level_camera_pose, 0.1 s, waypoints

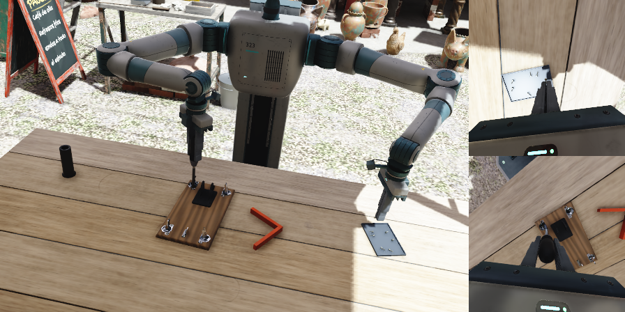R -72 820 1257, 0 100 0, 60 0 -80, 33. L 556 929 1122, -2 100 1, -5 -2 100, 2. Base. Camera 982, 4 54 84, 100 -8 0
R482705564500600500560500420033 L639732530498600501495498600002 B500500500

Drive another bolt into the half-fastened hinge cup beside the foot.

R482706565501600500560499420023 L616727532478598505501495600000 B499500500
